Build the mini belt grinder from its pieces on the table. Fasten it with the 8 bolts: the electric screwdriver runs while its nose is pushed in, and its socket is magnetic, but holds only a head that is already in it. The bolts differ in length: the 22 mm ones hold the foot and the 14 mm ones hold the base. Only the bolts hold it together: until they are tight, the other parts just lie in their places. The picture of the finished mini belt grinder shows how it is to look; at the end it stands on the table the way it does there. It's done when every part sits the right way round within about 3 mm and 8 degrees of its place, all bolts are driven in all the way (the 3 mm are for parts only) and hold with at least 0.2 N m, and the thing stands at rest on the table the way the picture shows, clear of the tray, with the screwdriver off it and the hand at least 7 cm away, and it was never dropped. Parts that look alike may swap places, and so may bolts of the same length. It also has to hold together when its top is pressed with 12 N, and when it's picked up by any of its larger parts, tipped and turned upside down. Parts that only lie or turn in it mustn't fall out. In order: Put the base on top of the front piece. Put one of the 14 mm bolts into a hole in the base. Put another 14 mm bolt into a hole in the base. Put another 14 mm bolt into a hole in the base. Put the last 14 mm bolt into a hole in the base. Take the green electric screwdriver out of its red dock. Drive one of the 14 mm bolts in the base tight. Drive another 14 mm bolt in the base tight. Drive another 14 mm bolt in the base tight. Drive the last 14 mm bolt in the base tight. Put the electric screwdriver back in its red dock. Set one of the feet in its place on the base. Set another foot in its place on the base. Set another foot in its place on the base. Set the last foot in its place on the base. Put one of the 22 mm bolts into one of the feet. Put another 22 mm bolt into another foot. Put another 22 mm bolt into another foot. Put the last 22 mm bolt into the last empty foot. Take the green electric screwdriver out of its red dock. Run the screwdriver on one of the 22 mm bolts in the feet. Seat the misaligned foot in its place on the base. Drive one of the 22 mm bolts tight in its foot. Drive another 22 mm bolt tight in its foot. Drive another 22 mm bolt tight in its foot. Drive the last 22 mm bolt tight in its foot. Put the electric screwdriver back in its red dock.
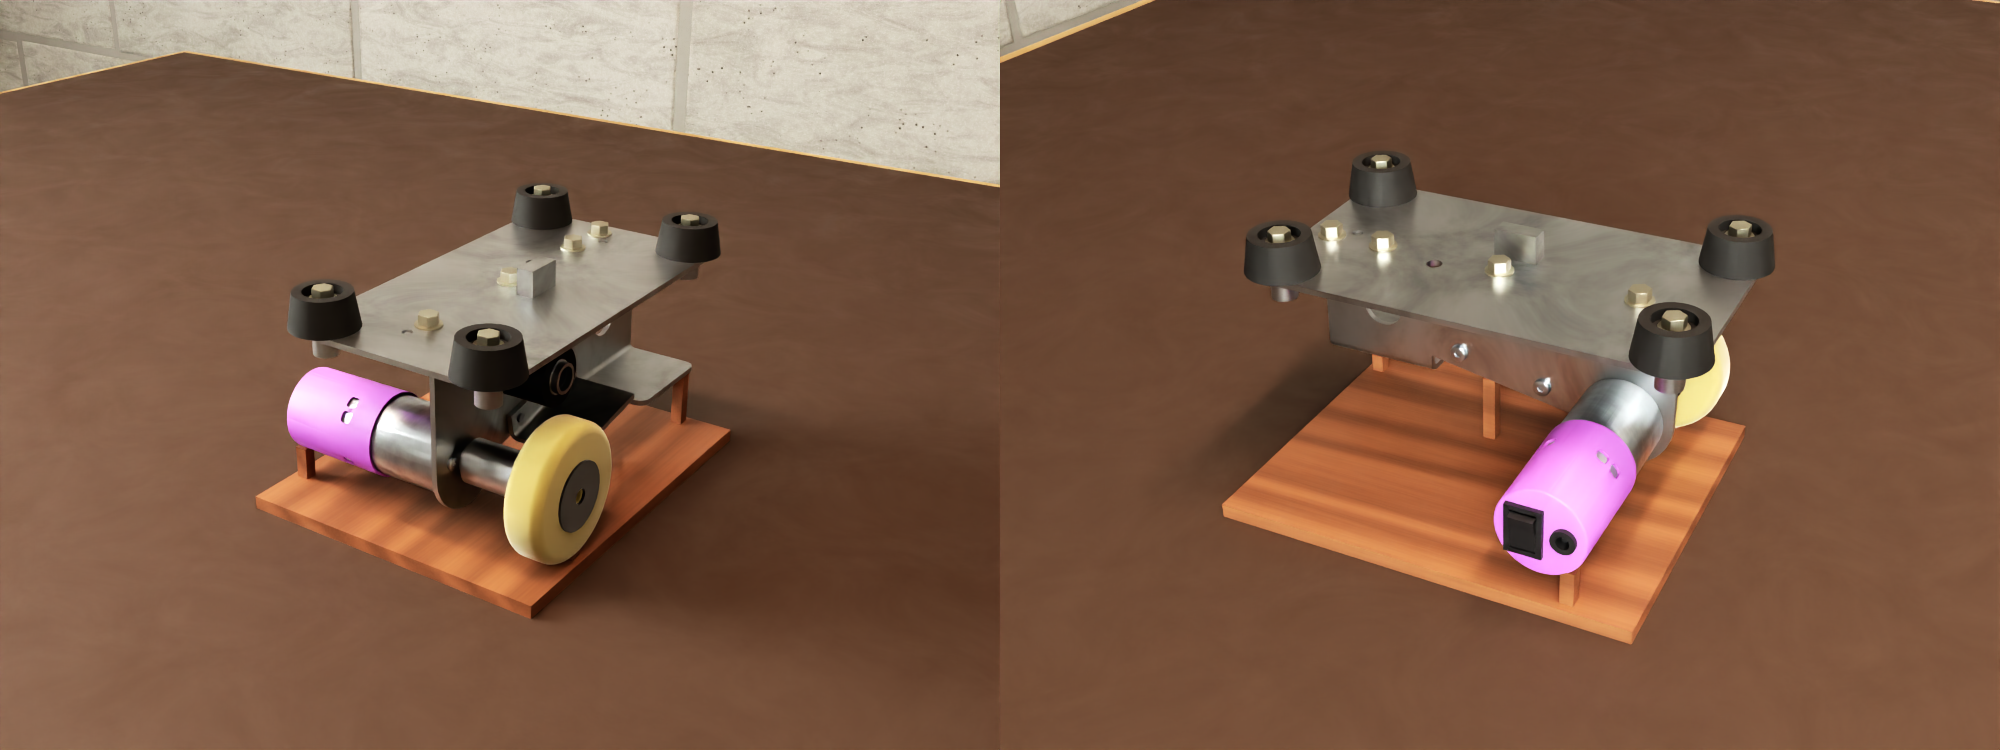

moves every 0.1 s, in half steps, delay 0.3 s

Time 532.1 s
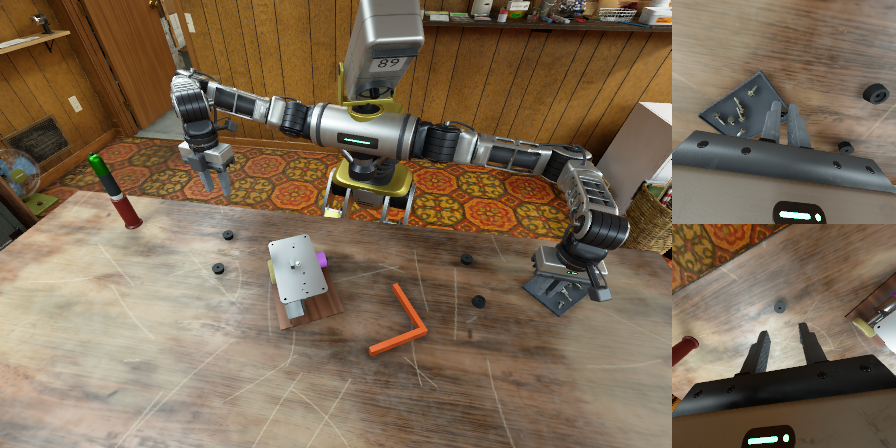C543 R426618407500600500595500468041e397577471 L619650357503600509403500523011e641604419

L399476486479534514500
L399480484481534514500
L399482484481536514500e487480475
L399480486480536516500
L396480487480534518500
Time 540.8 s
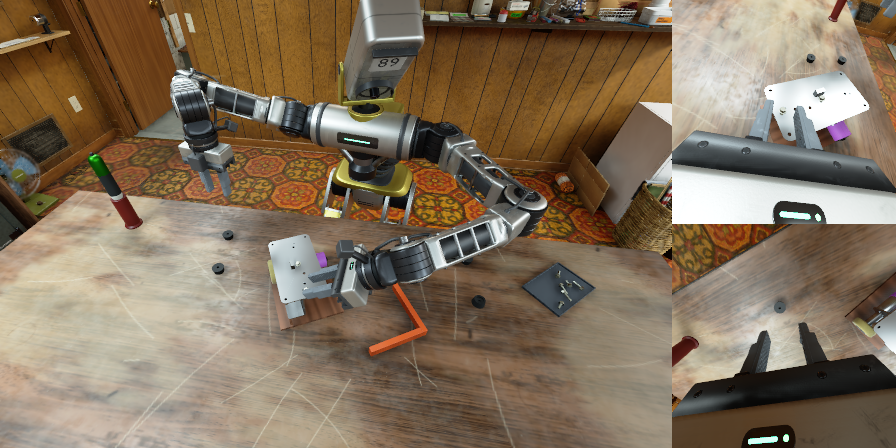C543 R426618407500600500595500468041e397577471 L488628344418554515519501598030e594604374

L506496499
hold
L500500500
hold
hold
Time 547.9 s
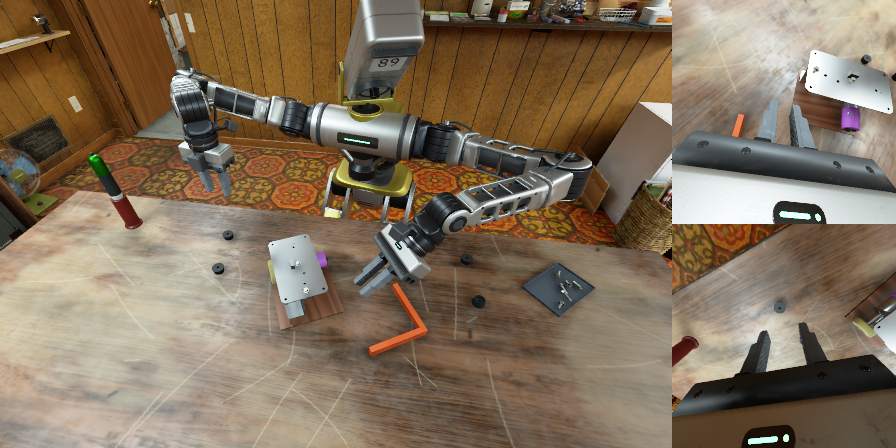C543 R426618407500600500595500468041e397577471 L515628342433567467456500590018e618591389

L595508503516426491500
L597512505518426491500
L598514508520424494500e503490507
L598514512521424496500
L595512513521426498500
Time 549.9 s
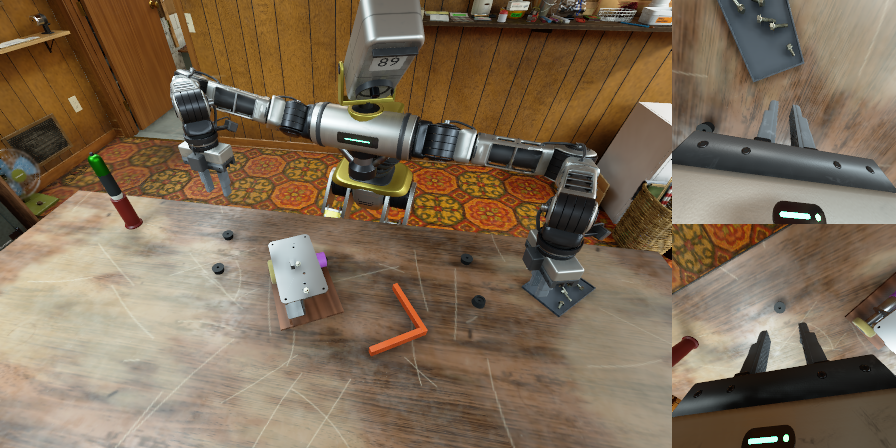C543 R426618407500600500595500468041e397577471 L612641352515599501507499400018e639601414

L546526503494456509500
L528520502497474504500
L516516503498486502500
hold
hold
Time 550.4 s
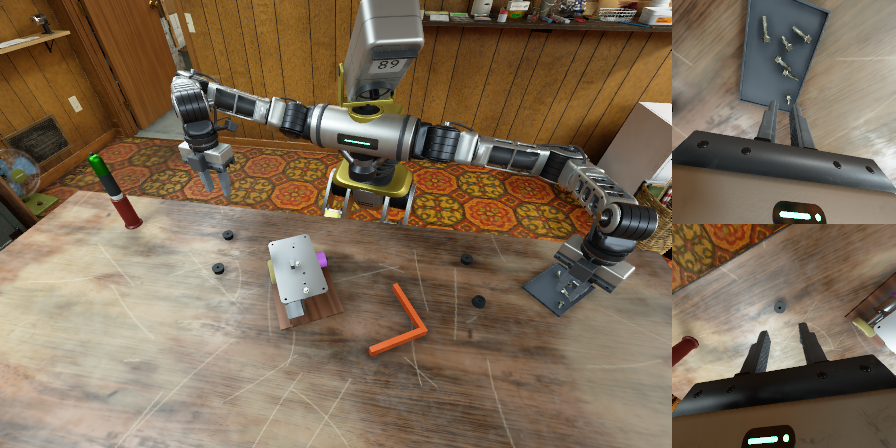C543 R426618407500600500595500468041e397578471 L630648355501600501560500420018e643608424

L500500498500500500500
hold
L500500500
hold
hold
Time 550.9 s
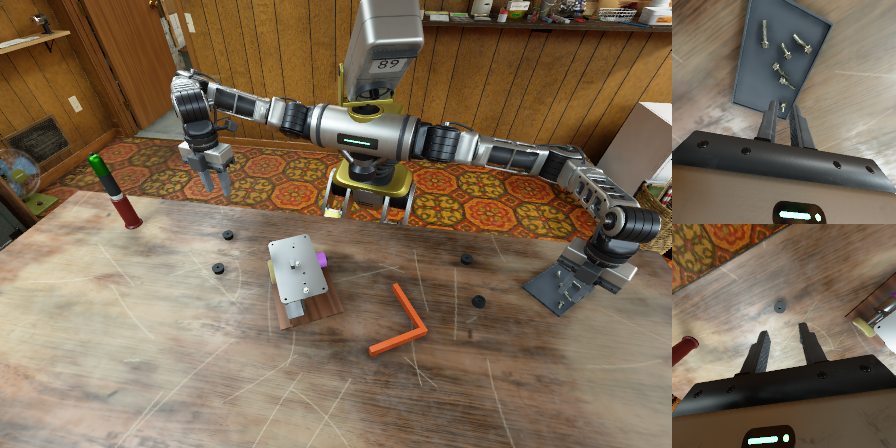C543 R426618407500600500595500468041e397578471 L632650355500600500565500424018e643608425

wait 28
L500502500
L498508500
L498514500
L498522500
L498526500
L500524500
L500518500
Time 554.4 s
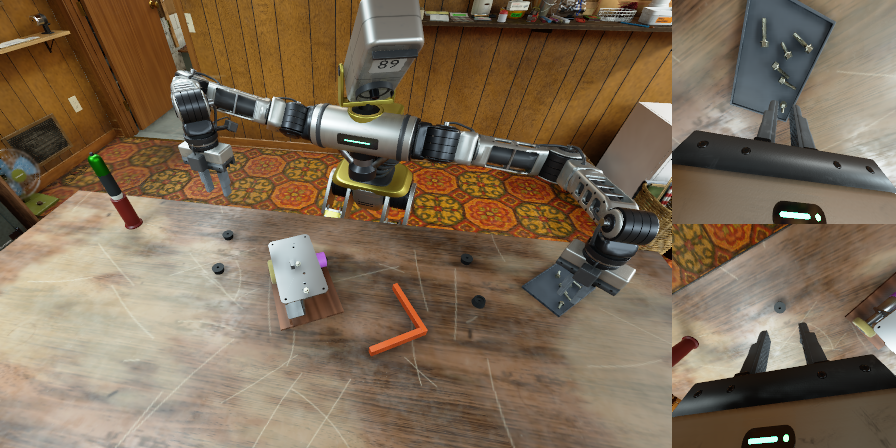C543 R426618407500600500595500468041e397578471 L632651355500600500565500424018e643608425

L500512500
L500506500
hold
L500500500500500500482
hold
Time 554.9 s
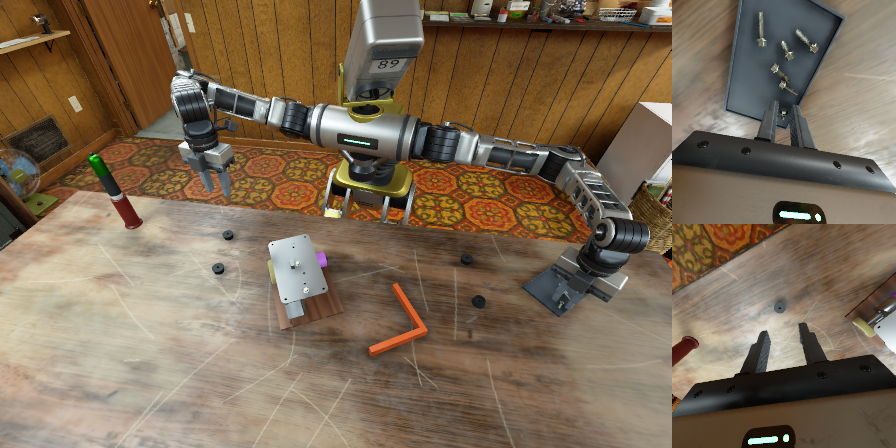C543 R426618407500600500595500468041e397578471 L632657355500600500565500424018e643609426

hold
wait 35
L500496500
L498488498500502500500
L495480495500506498500
L485474493503514496500
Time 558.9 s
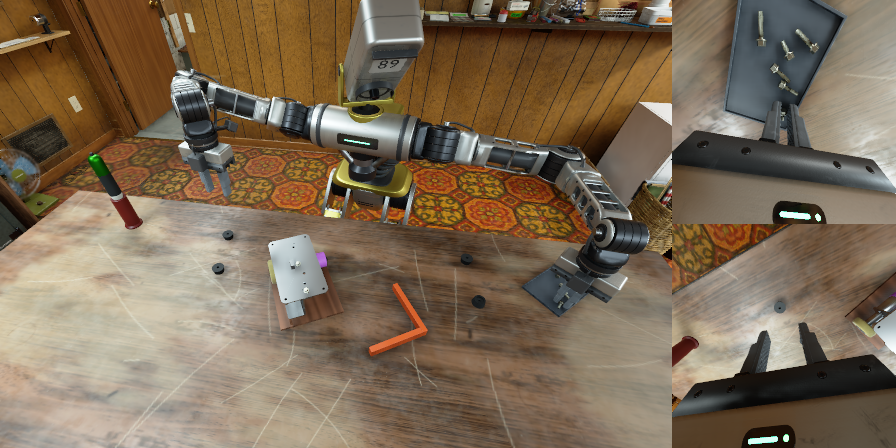C543 R426618407500600500595500468041e397578471 L632657355500600500565500424011e643609426

L469470490506526493500
L448466485508542489500
L430464482511558486500
L416466481510568482500
L407472485508572479500
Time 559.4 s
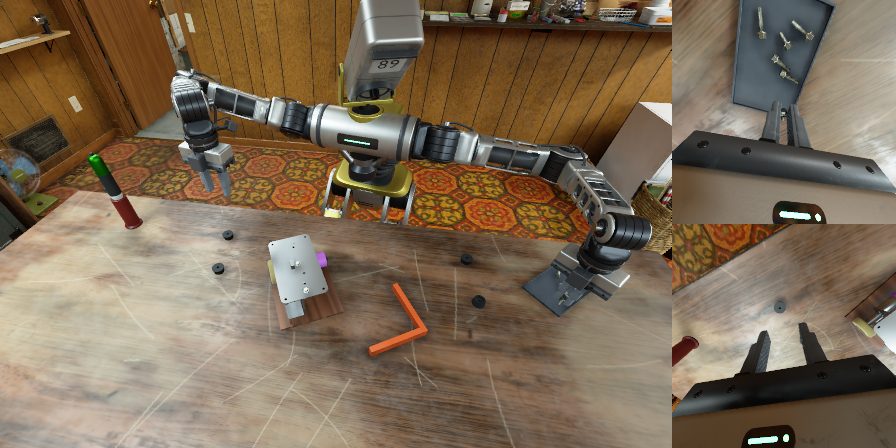C543 R426618407500600500595500468041e397578471 L628651353503600502557500418011e642607422

L404476489504572478500
L405478493502572478500e466468448
L407480496500570480500
L407480497498568481500
L404482499494568480500
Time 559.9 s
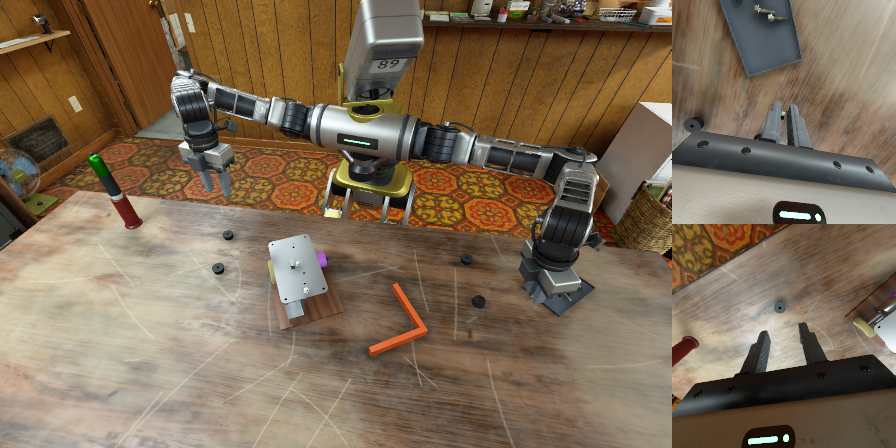C543 R426618407500600500595500468041e397578471 L609644350520598503505502400011e635600407

L400480500489570482500
L396480499487572483500e455468462
L396482497487572483500
L396482499485572485500
L393484505482572488500
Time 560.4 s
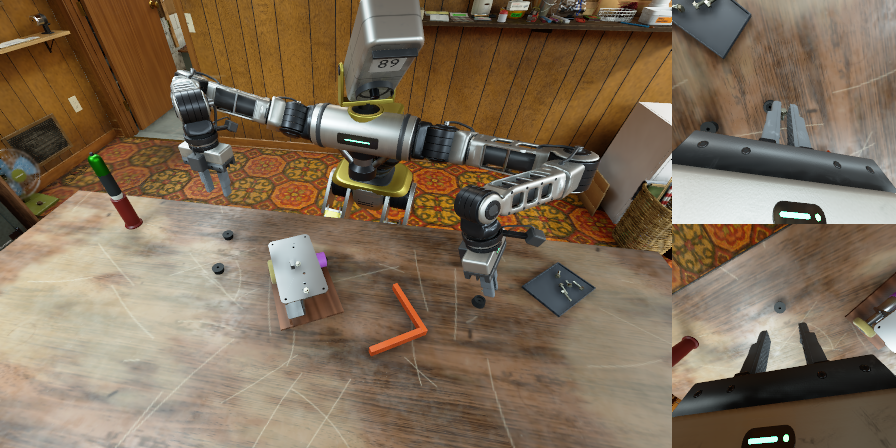C543 R426618407500600500595500468041e397578471 L580638349535591478439505421011e625592394

L390484508479572492500
L390486510479572494500e465482483
L394486511478572496500
L396486512480568500500
L395486516481568504500e484496489
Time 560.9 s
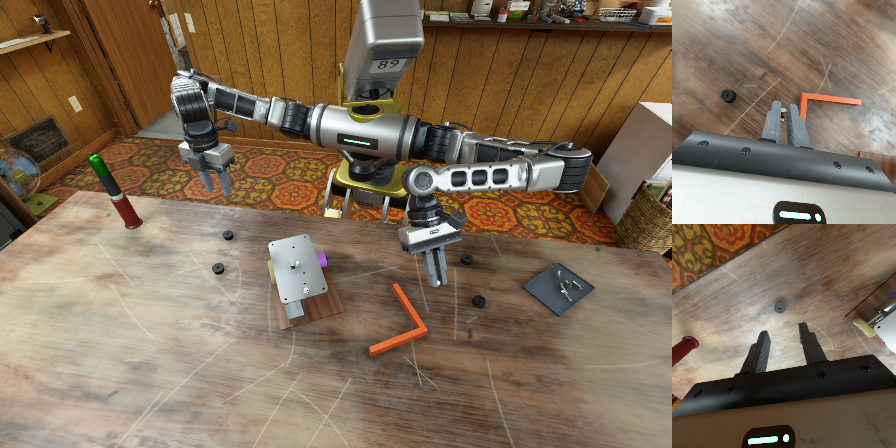C543 R426618407500600500595500468041e397578471 L551633350520581444403508476011e612586386

L390488519478570506500
L387488524478572508500
L384488530480574510500e493514493
L384484538483574515500
L387486543484574517500
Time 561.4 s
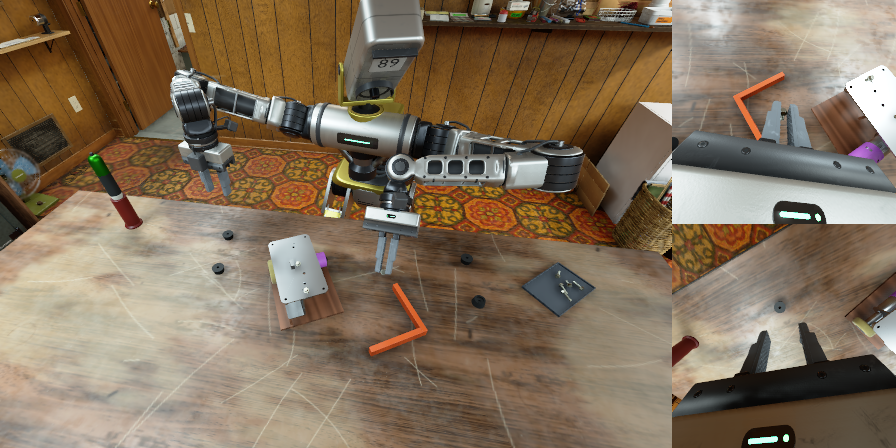C543 R426618407500600500595500468041e397577471 L523629354478567430408510538011e606583382

L397488546486572520500e492522490
L407488548488568520500
L421492549492560519500
L434498546495552515500
L452500535498538512500
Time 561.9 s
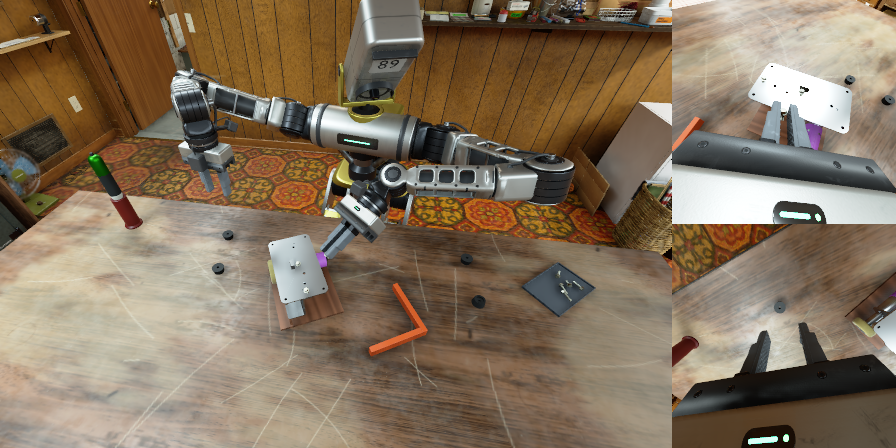C543 R426618407500600500595500468041e397578471 L495626363433553448445511583011e602588379

L474504519498522508500
L490504508499510504500
hold
hold
hold
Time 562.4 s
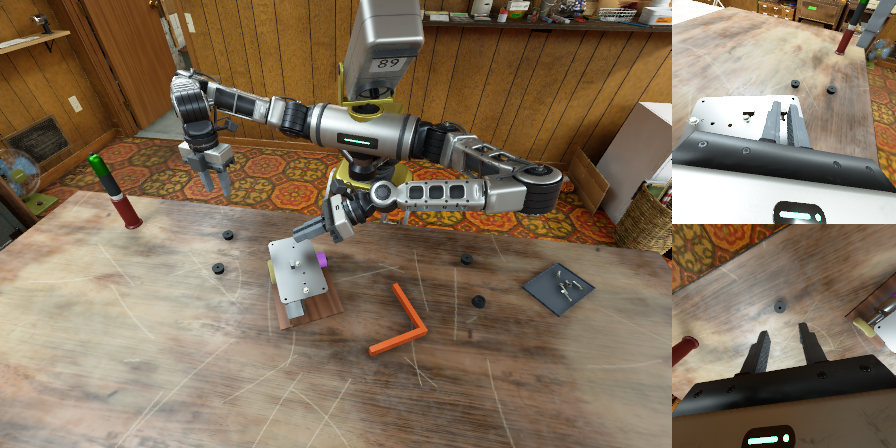C543 R426618407500600500595500468041e397578471 L477625375410540483487512598011e597592376

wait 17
L498502500
L494506499
L491512496e491504496
L489516496
L490518500
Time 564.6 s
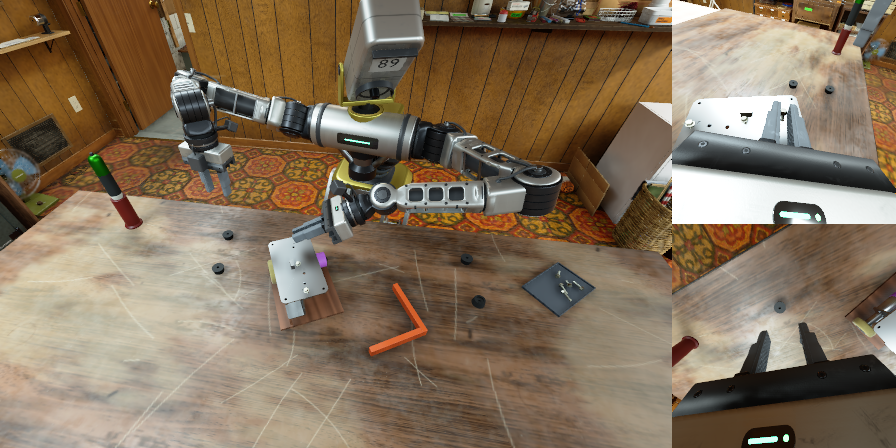C543 R426618407500600500595500468041e397578471 L476626376409539485489513599011e597592376

L494512501
L498506500
L500504498
L500504498
L502504500
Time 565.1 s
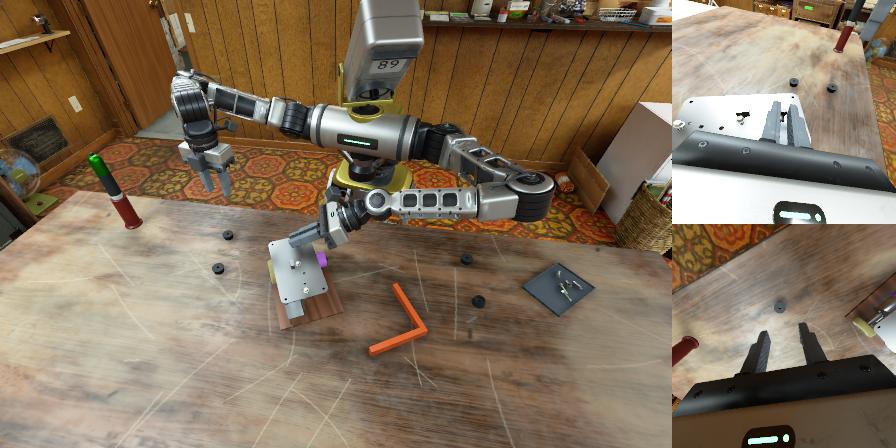C543 R426618407500600500595500468041e397578471 L474630375409539485489512599011e595595375

hold
L502504502
L499504504
L498504502
L496504499
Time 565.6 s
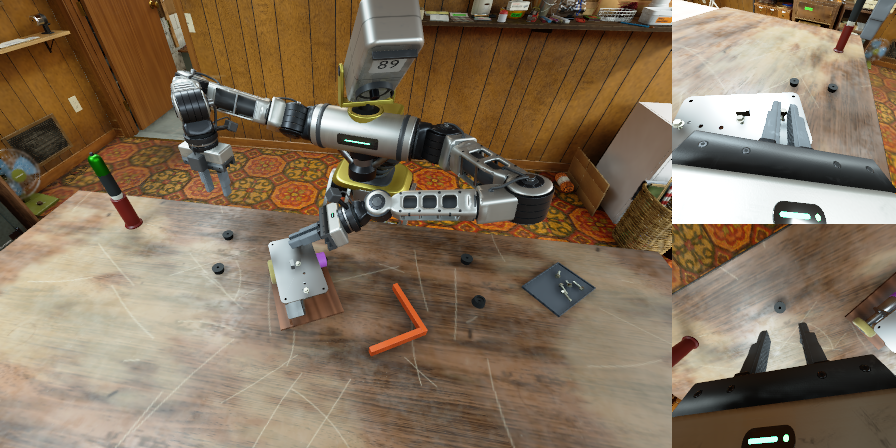C543 R426618407500600500595500468041e397578471 L474630375409538485489513599011e595596375

L499500496
L501500494
L503500496
L504500499
L502500502
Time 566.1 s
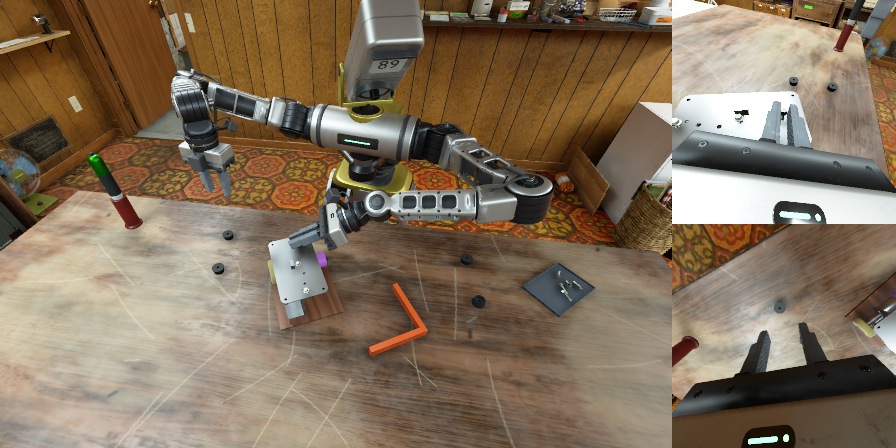C543 R426618407500600500595500468041e397578471 L474631375409539486490512599011e595596375

L498500502
hold
L500500498
hold
hold
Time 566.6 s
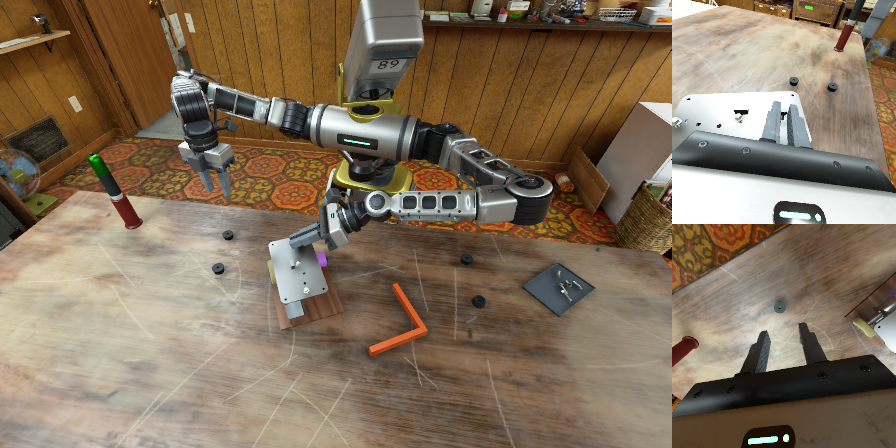C543 R426618407500600500595500468041e397578471 L474631375409539485489513599011e595597375

hold
hold
hold
hold
L500502500
hold
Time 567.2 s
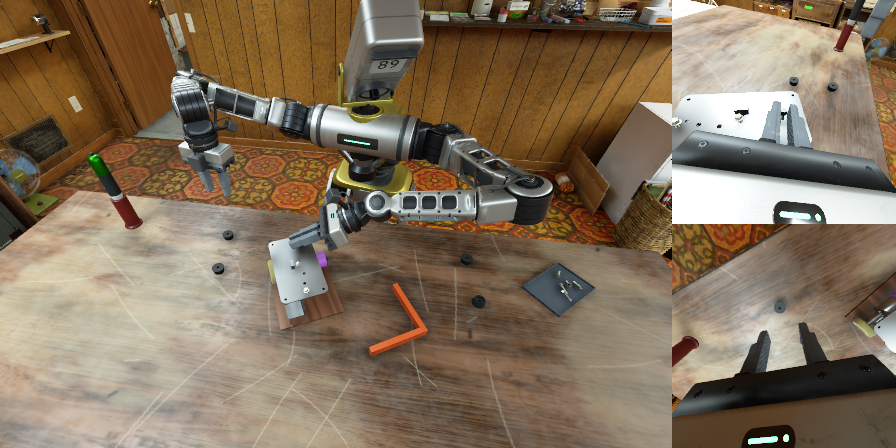C543 R426618407500600500595500468041e397578471 L474631375409539485489512599011e595597375

L502504500
L502504500
L500504498
hold
hold
hold
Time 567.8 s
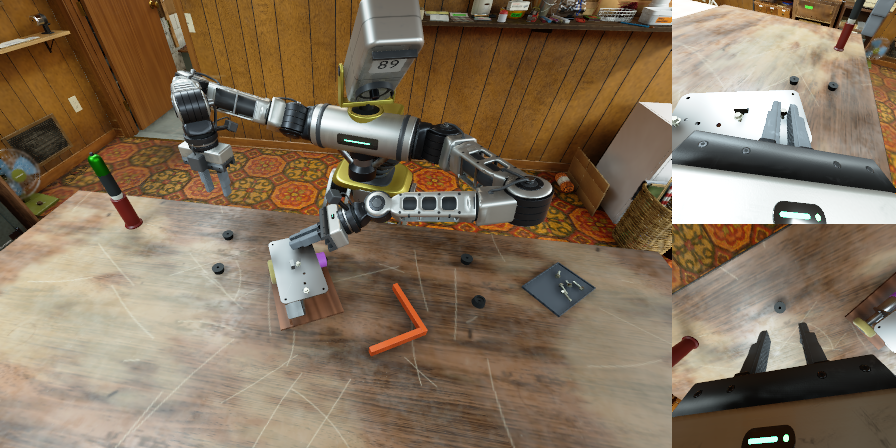C543 R426618407500600500595500468041e397578471 L474631375409539485489513599011e595598375

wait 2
L500500500500500500514
L500500500500500500507
hold
L500500500
hold
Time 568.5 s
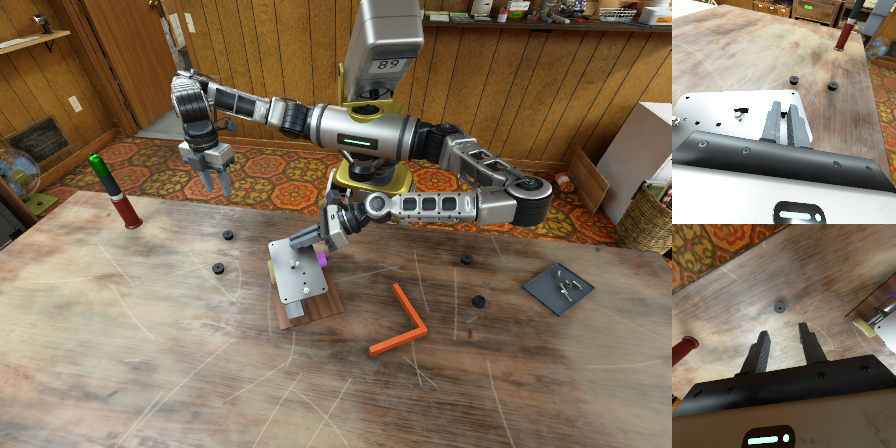C543 R426618407500600500595500468041e397578471 L474631375409539485490512599011e595598375

hold
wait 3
L502498500
L504494501500500500513
L508488502
L515482505
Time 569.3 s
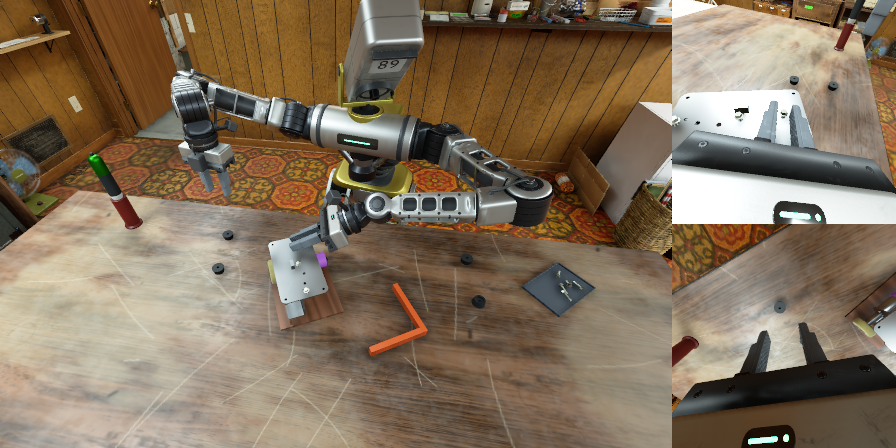C543 R426618407500600500595500468041e397578471 L474632375409539485490512599018e595598375

L525480507
L531480506e529472516
L524486503
L514490501
hold
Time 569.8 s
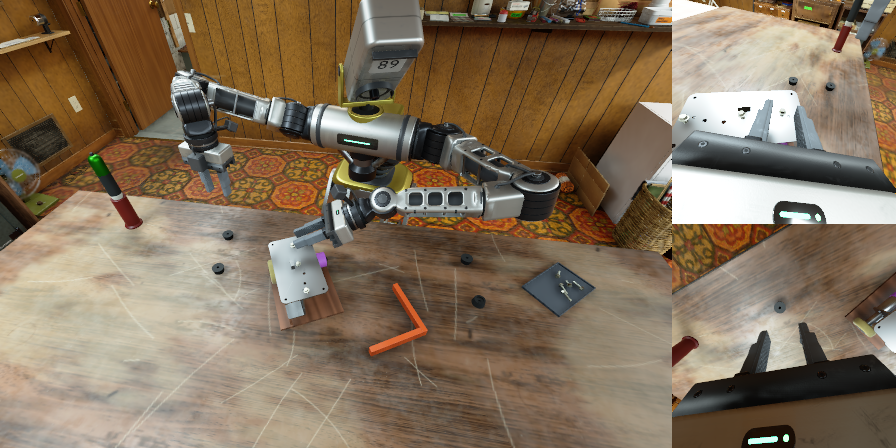C543 R426618407500600500595500468041e397578471 L478628376409539485489512599031e599595376

L502498500
hold
hold
hold
hold
hold
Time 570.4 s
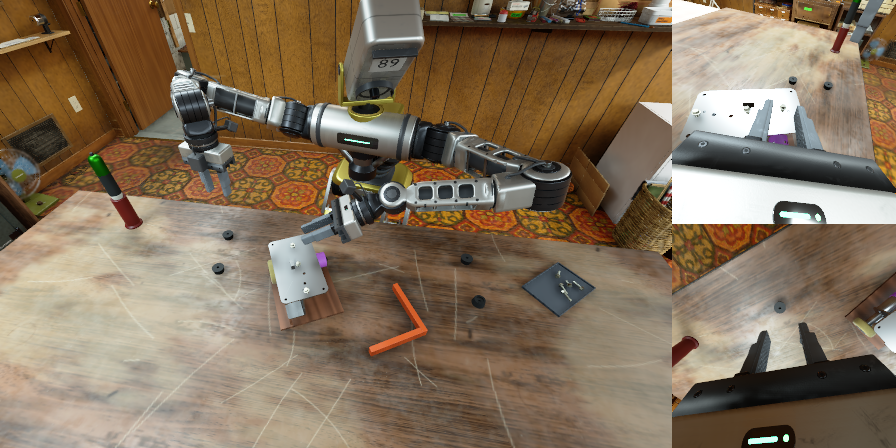C543 R426618407500600500595500468041e397578471 L481626376409539485489512599031e602591378

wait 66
L505500497500498498500
L515502489501492496500
L531502480501482494505
L549504471504472491500
L569506463507462487500e538490524
L589506455508450481500
L603508455510444480500
L608510463512446482500e542490535
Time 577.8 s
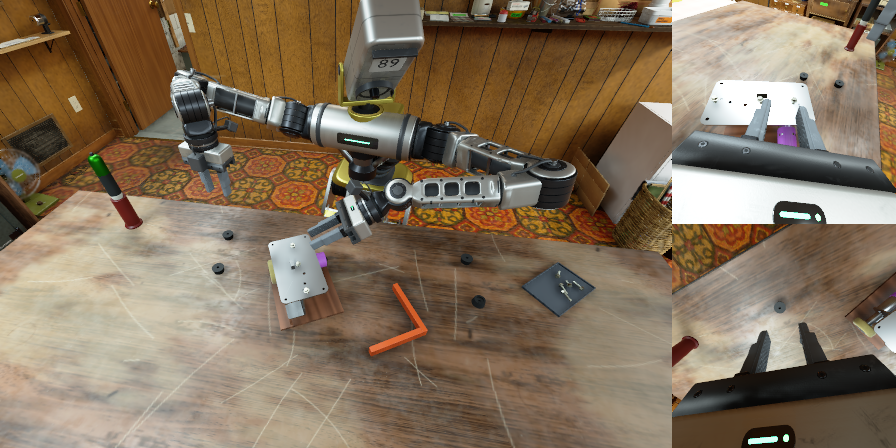C543 R426618407500600500595500468041e397578471 L486626373412542477481512597036e607591381

L607512466513446484500
L608512471515444485500
L611512475517444485500
L610510481519444486500e527494528
L609508483519444487500
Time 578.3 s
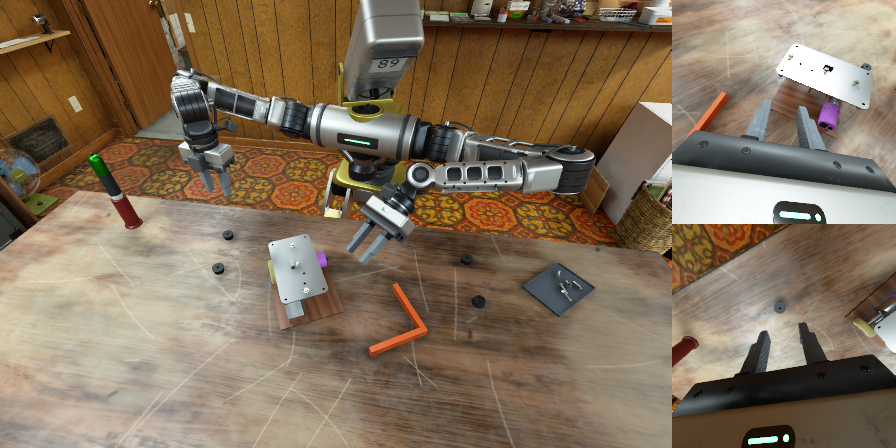C543 R426619407500600500595500468041e397578471 L511628363437557447441510580036e618588389

L611510484520444490500
L615512486522444494500
L612512492521444496500
L607512495521444498500
L608512499522444500500e528516534
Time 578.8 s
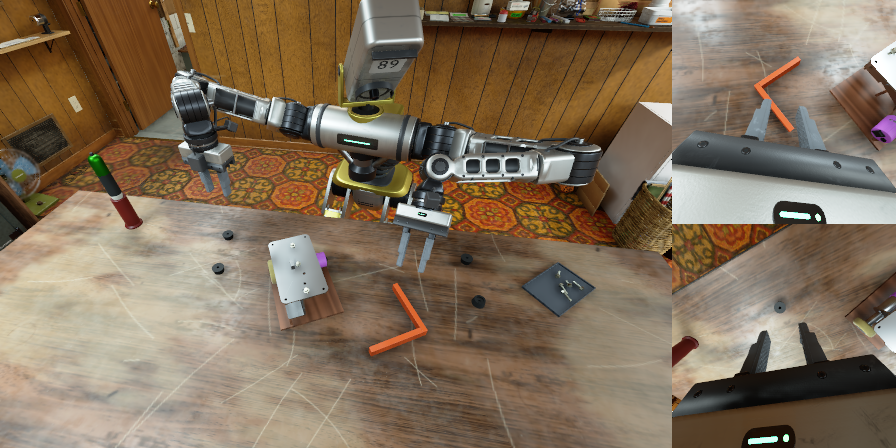C543 R426618407500600500595500468041e397578471 L543631357480574436408508538036e627590397

L612514502522442502500
L609516504522444504500
L605516505521446506500
L605514505521444508500
L605516505518444510500e517534536
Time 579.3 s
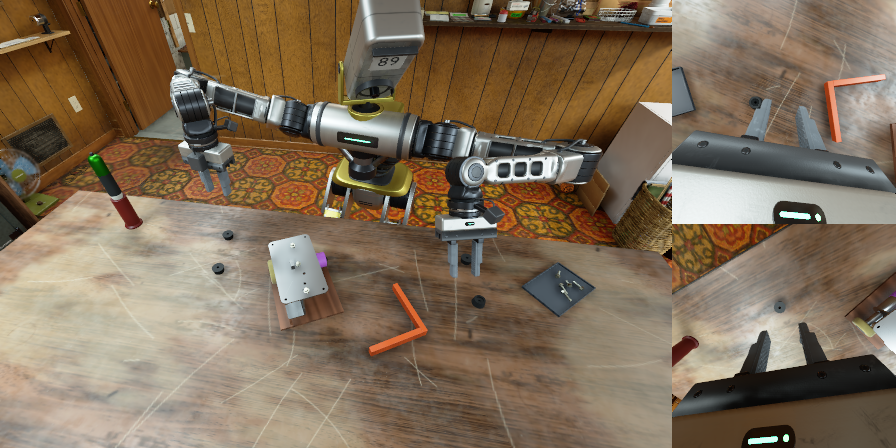C543 R426618407500600500595500468041e397577471 L573634356510586450401506489036e635595407

L599516506516446511500
L596516509516446513500
L600516512515444515500e513532537
L603518517513444517500
L596518517509446516500
